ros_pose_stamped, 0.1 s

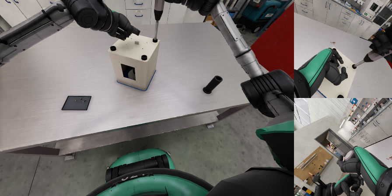R 610 -105 389, -18 98 5, 98 17 13, 0, tips 35 61 105, 20 36 72, 5 35 72, -9 32 70, -21 29 68. L 595 -84 244, 8 -84 -54, -95 -22 20, 4, tips 18 -33 106, 18 -61 108, 6 -44 74, -10 -40 66, -21 -38 59. Base. Camera 168 -17 440, 51 -15 -85, -21 -98 5
right_pose: {position: {x: 0.6096, y: -0.1047, z: 0.3886}, orientation: {x: -0.407, y: -0.557, z: -0.500, w: 0.524}}
right_gripper: {position: 0.0000}
right_thumb: {thumb_x: 0.0355, thumb_y: 0.0606, thumb_z: 0.1046}
right_index: {index_x: 0.0197, index_y: 0.0357, index_z: 0.0716}
right_middle: {middle_x: 0.0055, middle_y: 0.0353, middle_z: 0.0715}
right_ring: {ring_x: -0.0092, ring_y: 0.0318, ring_z: 0.0697}
right_little: {little_x: -0.0213, little_y: 0.0293, little_z: 0.0680}
left_pose: {position: {x: 0.5951, y: -0.0839, z: 0.2442}, orientation: {x: 0.716, y: -0.508, z: 0.313, w: 0.364}}
left_gripper: {position: 0.0042}
left_thumb: {thumb_x: 0.0177, thumb_y: -0.0332, thumb_z: 0.1065}
left_index: {index_x: 0.0183, index_y: -0.0608, index_z: 0.1080}
left_middle: {middle_x: 0.0064, middle_y: -0.0440, middle_z: 0.0740}
left_ring: {ring_x: -0.0098, ring_y: -0.0404, ring_z: 0.0659}
left_little: {little_x: -0.0214, little_y: -0.0385, little_z: 0.0593}
base: {forward: 0.0000, left: 0.0000, turn_left: 0.000}

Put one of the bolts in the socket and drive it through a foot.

right_pose: {position: {x: 0.6113, y: -0.1059, z: 0.3834}, orientation: {x: -0.410, y: -0.552, z: -0.501, w: 0.526}}
right_thumb: {thumb_x: 0.0337, thumb_y: 0.0719, thumb_z: 0.0971}
right_index: {index_x: 0.0205, index_y: 0.0427, index_z: 0.0536}
right_middle: {middle_x: 0.0057, middle_y: 0.0405, middle_z: 0.0506}
right_ring: {ring_x: -0.0093, ring_y: 0.0396, ring_z: 0.0474}
right_little: {little_x: -0.0227, little_y: 0.0402, little_z: 0.0441}
left_pose: {position: {x: 0.5959, y: -0.0844, z: 0.2437}, orientation: {x: 0.716, y: -0.508, z: 0.312, w: 0.364}}
left_gripper: {position: 0.0040}
left_thumb: {thumb_x: 0.0177, thumb_y: -0.0339, thumb_z: 0.1066}
left_index: {index_x: 0.0182, index_y: -0.0602, index_z: 0.1080}
left_middle: {middle_x: 0.0064, middle_y: -0.0443, middle_z: 0.0733}
left_ring: {ring_x: -0.0099, ring_y: -0.0406, ring_z: 0.0657}
left_little: {little_x: -0.0210, little_y: -0.0385, little_z: 0.0589}
base: {forward: 0.0000, left: -0.0001, turn_left: 0.000}
